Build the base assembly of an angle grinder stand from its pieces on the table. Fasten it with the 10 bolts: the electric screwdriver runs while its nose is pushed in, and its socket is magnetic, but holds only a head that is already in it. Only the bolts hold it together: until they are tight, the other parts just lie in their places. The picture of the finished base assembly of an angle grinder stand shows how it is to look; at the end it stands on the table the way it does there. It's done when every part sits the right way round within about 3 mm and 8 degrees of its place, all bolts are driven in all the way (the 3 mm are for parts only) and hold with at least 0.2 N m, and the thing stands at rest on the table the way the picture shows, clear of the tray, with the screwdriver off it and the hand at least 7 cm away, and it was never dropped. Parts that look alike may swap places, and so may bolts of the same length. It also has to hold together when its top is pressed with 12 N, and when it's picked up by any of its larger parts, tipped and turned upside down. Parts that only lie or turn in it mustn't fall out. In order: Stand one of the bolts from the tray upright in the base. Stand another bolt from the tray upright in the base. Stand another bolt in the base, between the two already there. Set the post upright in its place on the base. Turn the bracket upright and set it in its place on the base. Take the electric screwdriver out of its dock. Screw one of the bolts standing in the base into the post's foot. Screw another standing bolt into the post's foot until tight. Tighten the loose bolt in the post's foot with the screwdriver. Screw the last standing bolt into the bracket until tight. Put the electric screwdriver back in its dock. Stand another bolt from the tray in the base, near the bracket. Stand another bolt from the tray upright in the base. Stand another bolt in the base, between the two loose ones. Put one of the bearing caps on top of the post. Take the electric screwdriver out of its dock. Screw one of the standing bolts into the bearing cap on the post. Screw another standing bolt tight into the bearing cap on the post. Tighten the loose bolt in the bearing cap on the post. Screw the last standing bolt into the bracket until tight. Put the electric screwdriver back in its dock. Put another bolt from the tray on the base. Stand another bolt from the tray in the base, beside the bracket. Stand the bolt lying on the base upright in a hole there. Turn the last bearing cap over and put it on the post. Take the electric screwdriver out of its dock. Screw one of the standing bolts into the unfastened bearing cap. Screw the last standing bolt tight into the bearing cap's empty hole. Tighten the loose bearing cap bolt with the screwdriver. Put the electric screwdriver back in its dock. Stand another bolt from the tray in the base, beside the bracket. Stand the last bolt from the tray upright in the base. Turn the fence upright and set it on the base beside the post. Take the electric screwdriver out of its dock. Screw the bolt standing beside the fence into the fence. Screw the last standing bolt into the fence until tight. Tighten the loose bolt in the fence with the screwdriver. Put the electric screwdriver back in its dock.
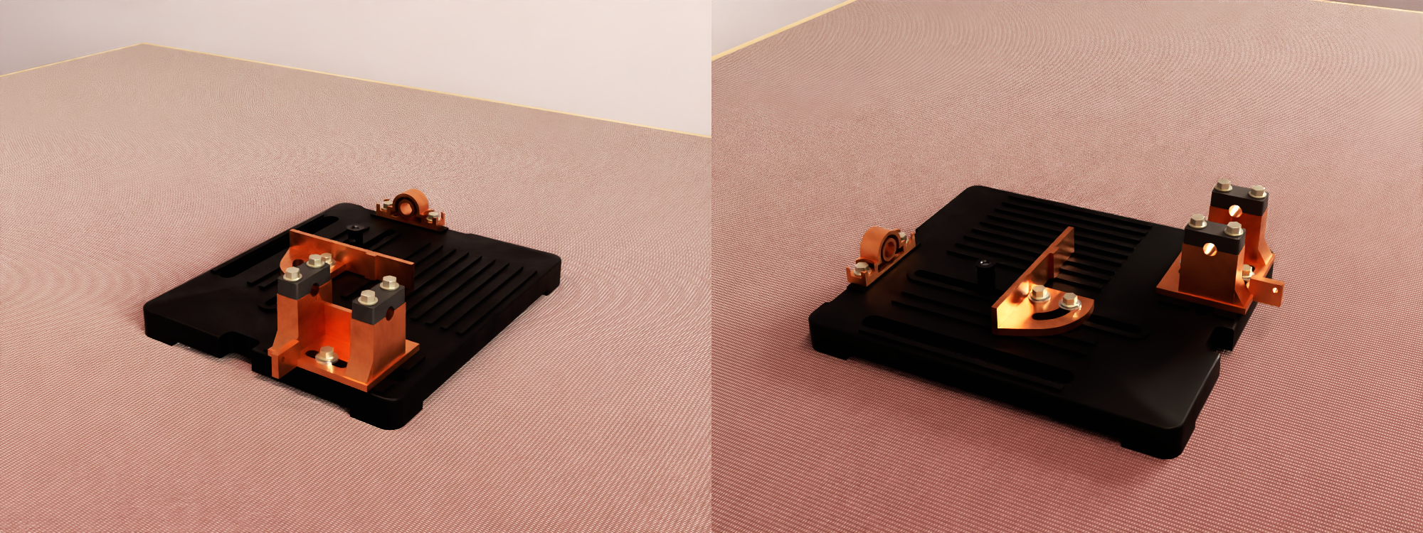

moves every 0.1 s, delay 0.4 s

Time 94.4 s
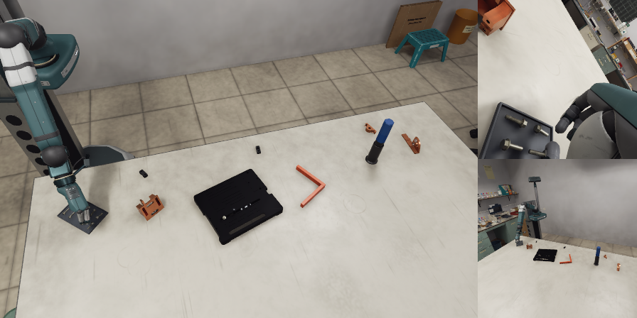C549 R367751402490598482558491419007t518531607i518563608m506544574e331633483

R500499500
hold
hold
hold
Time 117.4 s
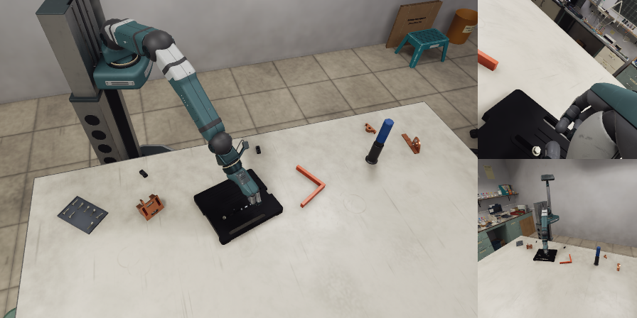C549 R511743417514599499554492416007t518531606i518563608m506543574e437643494

R500475499
R500486500
hold
hold
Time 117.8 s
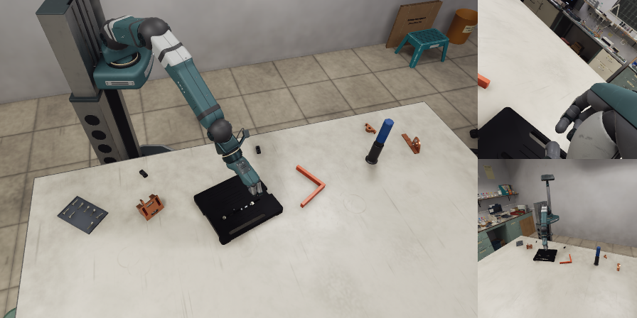C549 R511728417515599499554491416007t518531606i518563608m506543574e435633497

hold
hold
hold
hold
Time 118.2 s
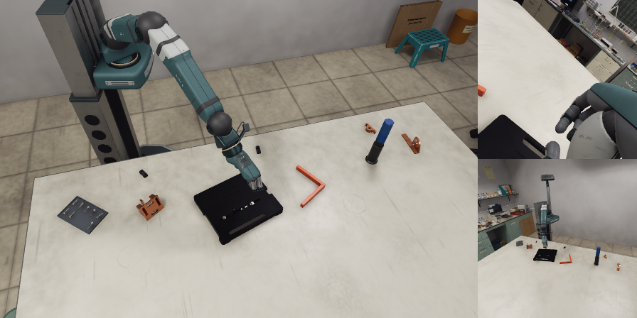C549 R511724417514599499554492416007t518531606i518563608m506543574e434632497

hold
B497500500
B488500500
B477500500
B466500500
B457500499
B448500499
R499499499 B440500499
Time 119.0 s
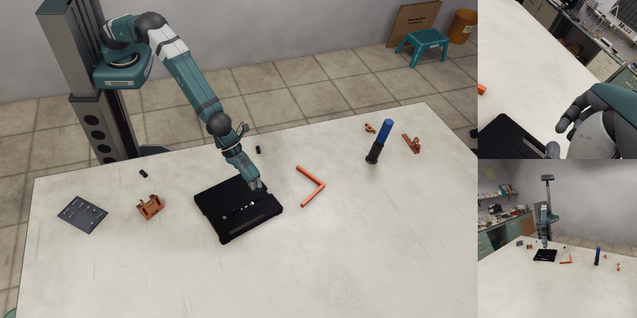C549 R507725417514599500554492416007t518531606i518563608m506543574e430632497

B435500499
B431500499
B429500499
B429500499
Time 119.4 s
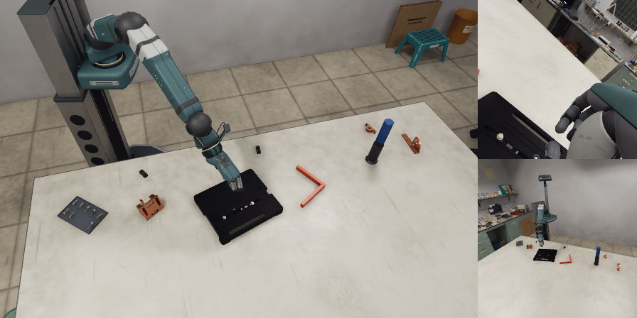C549 R486724416514599499554492416007t518531606i518563608m506543574e409632497

B431500499
B434500499
B439500499
B446500499
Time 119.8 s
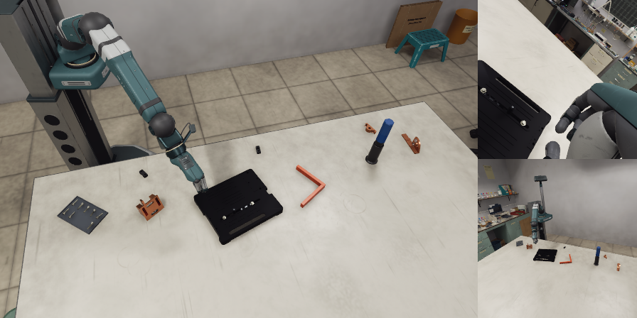C549 R460724416514599499554492416007t518531606i518563608m506543574e380632497

R501500501 B455500500
B465500500
B476500500
B486500500
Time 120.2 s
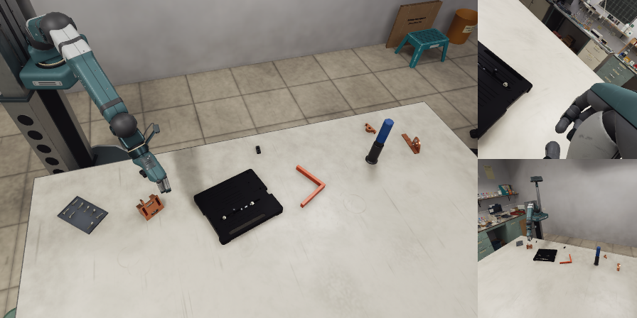C549 R431724415514599499554492416007t518531606i518563608m506543574e355632497

hold
hold
hold
hold
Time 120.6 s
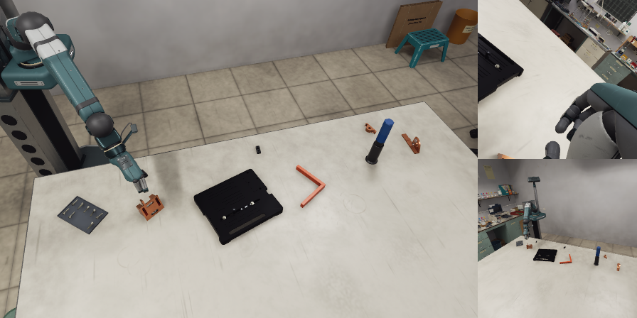C549 R420724416514599499554492416007t518531606i518563608m506543574e344632497

hold
hold
hold
hold
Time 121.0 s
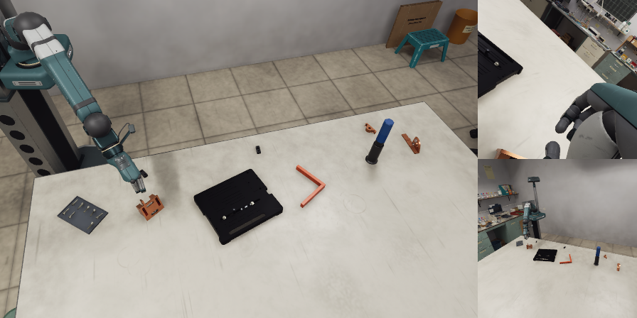C549 R420724416514599499554492416007t518531606i518563608m506543574e344632497

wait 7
R498501500
R493503500
R485506499500501501500
R476510498499501502500
R467514497499501502500
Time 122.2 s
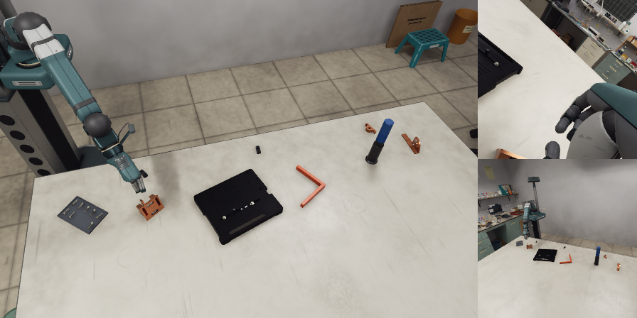C549 R420724416514599499554492416007t518531606i518563608m506543574e344632497

R461517497499502503500
R457519498499502503500
R455520499499502504500
R455519501499502504500
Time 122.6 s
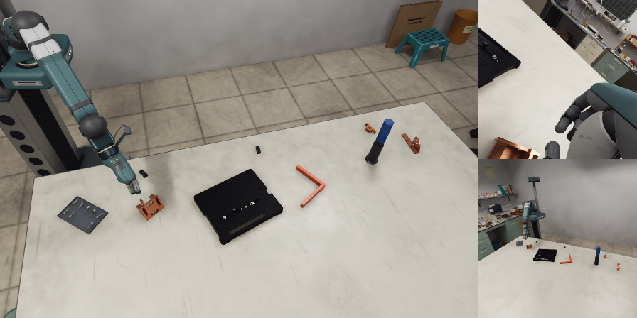C549 R411728415512599498553492415007t518531606i518563608m506543574e340629496

R455518502499502504500
R456519504499502503500
R456519503500502503500
R457518504500502504500
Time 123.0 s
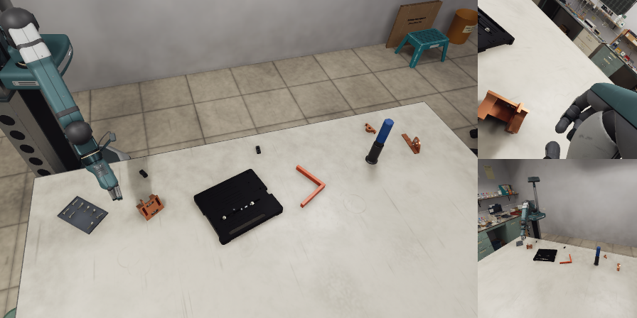C549 R395735415508600497551493414007t518531606i518563608m506543574e335626494

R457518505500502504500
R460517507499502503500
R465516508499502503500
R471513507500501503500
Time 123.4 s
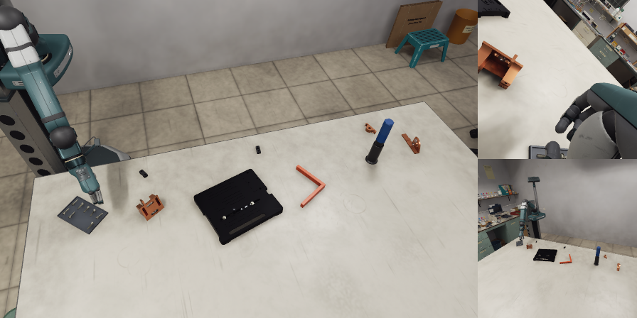C549 R375744417503600495548495413007t518531606i518563608m506543574e329625491

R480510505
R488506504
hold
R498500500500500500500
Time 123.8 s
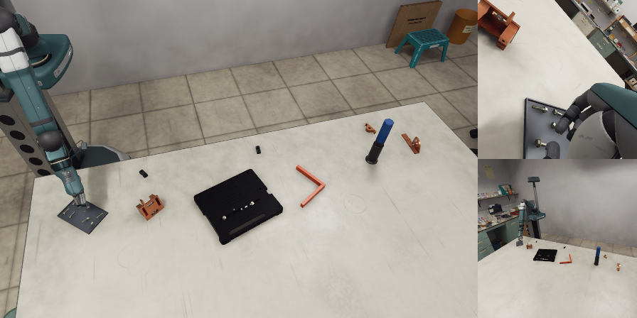C549 R362750419499600494547495412007t518531606i518563608m506543574e324624489

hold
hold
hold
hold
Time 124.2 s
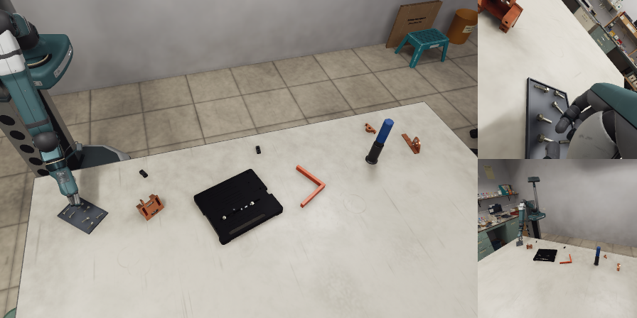C549 R357752421498600494546496411007t518531606i518563608m506543574e324624489

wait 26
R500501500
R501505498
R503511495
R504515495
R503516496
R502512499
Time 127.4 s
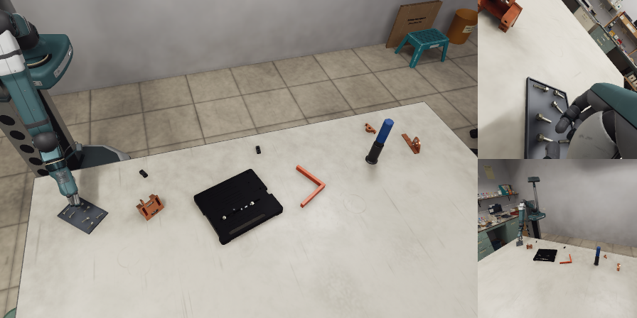C549 R357753420498600494546496411007t518531606i518563608m506543574e324625488

R501508500
hold
hold
Rt499500500
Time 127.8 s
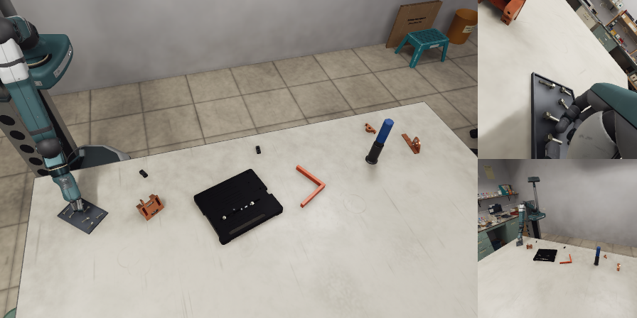C549 R359758419498600495546496411007t518531606i518563608m506543574e325630486

hold
Ri500501500
Rt500499500
hold
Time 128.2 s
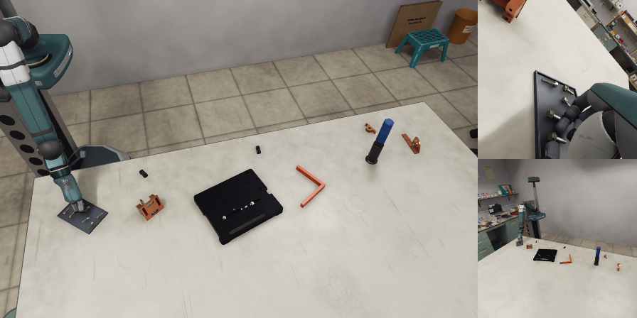C549 R359759419498600494546496411006t517531606i518563608m506543574e325631485

Rt500505500i500495500
Rt500505500
Ri501495500
Ri501495500
Ri500495500
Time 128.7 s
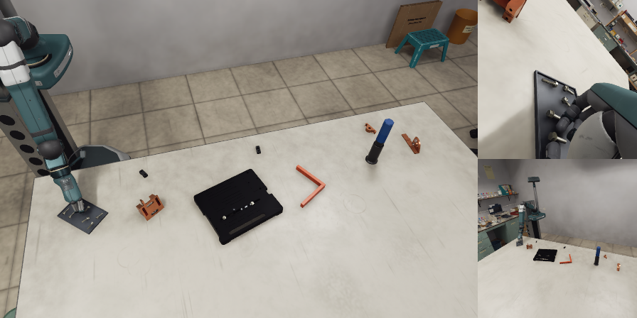C549 R359759419498600494546496411006t517532606i518563608m506543574e325631485

Rt500501500i500495500
Rt500502500i500495500
Rt500503500
Rt500500499i500499499
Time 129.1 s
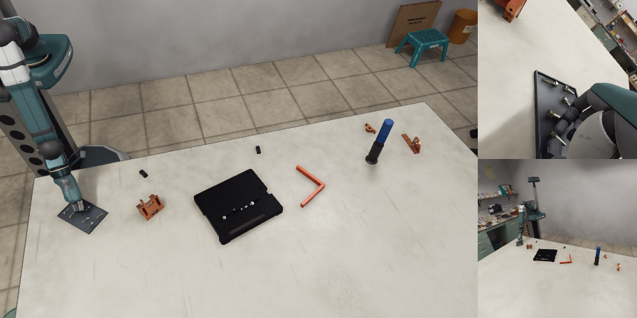C549 R359759419498600494546496411000t517536606i519555608m506543574e325631485

Rt501504497i501496497m500500498
Rt502507495i502493495m500500497
Rt502509495i502492495m500500497
Rt501509496i501492495m500500497
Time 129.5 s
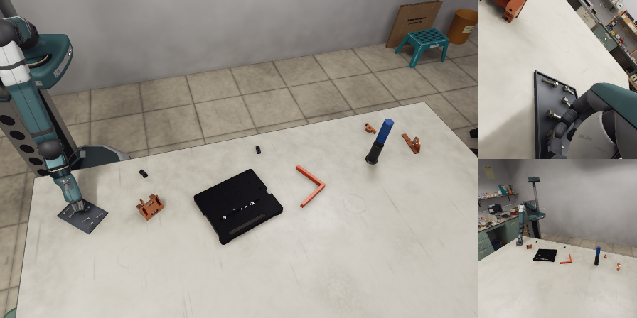C549 R359759419498600494546496411000t517537607i519553608m506543574e325631485

Rm500500497
R500499500i498492496m500500497
R500496500m500500497
R500492500t503507497m500500497
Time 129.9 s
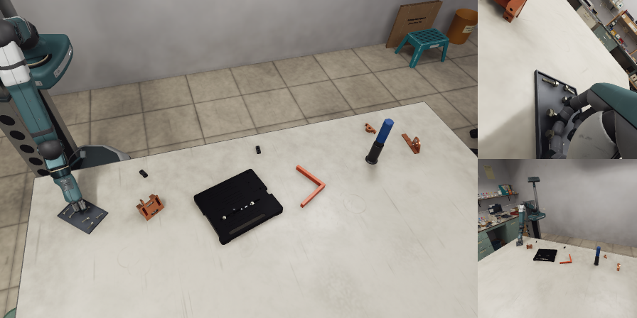C549 R359759419498600495546496412000t517539605i523551607m507543571e325631485

R500488500t503505498i501494497m500500497
R500487500t503502499i501497498m500501498
R500489500m500501500
R500494500m500500501
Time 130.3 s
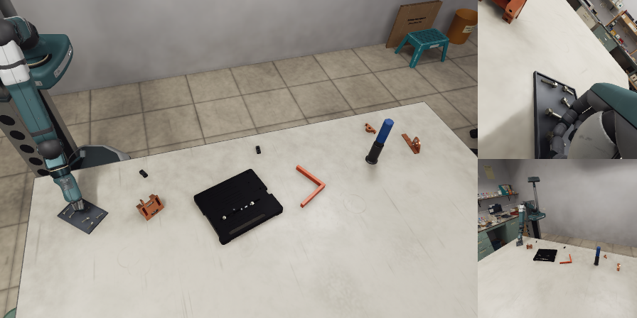C549 R359758419498600495546496411000t516539605i519551608m507543567e325630486

Rt501504498i501496497
Rt500506498i500495497m500500501
Ri500494496
Rt500507497i501494496
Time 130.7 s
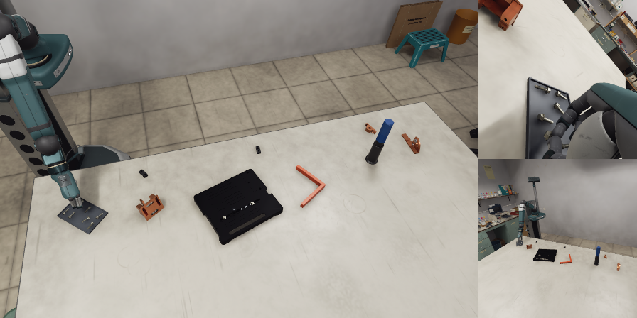C549 R359754419498600494546496412000t518538606i520551608m507544566e324627487

Ri502493496m500500499
Rt501507496i502492495
Rt501508496m500501498
Rt501509495i499491494
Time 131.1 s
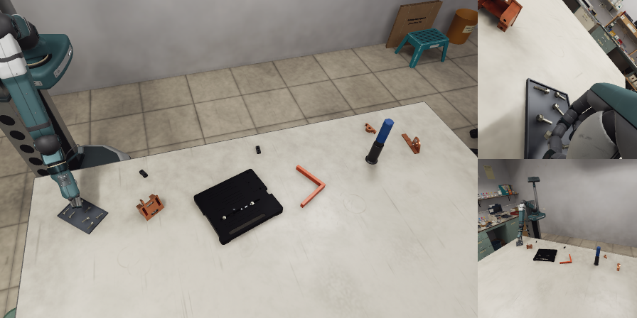C549 R359753419498600495546496412000t518538606i519552608m507544567e324627487

R500497500i501491494m500501498
R500491500i502490493
R500481500m500500498
R499470500
